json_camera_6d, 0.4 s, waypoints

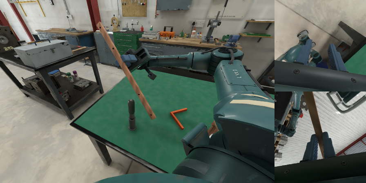R -45 -92 305, -39 25 -88, 77 -44 -47, 13. L -449 192 220, 0 79 62, 10 -61 78, 37. Base. Head -35 38. Camera 561, 0 -79 -61
{"right": {"position": [-0.045, -0.092, 0.305], "rotation": [0.503, 0.864, 0.023, 0.770, -0.436, -0.465], "gripper": 0.013}, "left": {"position": [-0.449, 0.192, 0.220], "rotation": [-0.995, -0.062, 0.074, 0.096, -0.614, 0.784], "gripper": 0.037}, "base": [0.000, 0.000, 0.000], "head": [-0.603, 0.662]}

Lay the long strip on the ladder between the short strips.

{"right": {"position": [-0.025, -0.103, 0.324], "rotation": [0.219, 0.904, 0.368, 0.888, -0.028, -0.459], "gripper": 0.000}, "left": {"position": [-0.449, 0.192, 0.221], "rotation": [-0.995, -0.062, 0.074, 0.096, -0.614, 0.784], "gripper": 0.037}, "base": [0.000, 0.000, 0.000], "head": [-0.603, 0.662]}
